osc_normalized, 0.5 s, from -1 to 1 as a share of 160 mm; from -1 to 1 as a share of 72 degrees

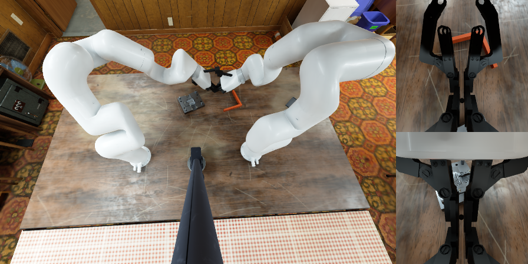R 439 -145 113, 0 77 -64, 100 0 1, 8. L 438 -113 139, 0 -64 -77, -100 0 0, 6. Camera -104 -3 782, 36 -2 -93, -5 -100 0

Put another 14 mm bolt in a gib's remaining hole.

[0.003, -0.244, 0.148, -0.008, -0.015, 0.014, 0.80, 0.008, 0.119, 0.026, 0.012, 0.027, -0.042, 1.00]
